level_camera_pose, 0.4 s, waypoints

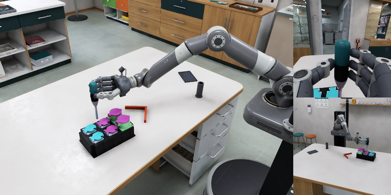R -234 654 979, -87 0 -50, -50 0 87, 29, tips 0 -28 175, 30 25 178, 0 25 178, -30 25 178. Base. Camera 915, 1 57 82, 100 -1 0
R442663495413500450450500587029t500500500i500500500m500500500r500500500 B500500500

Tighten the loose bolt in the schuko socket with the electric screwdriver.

R442667495414500449449500586015t500524491i500485495m500486495r500486495
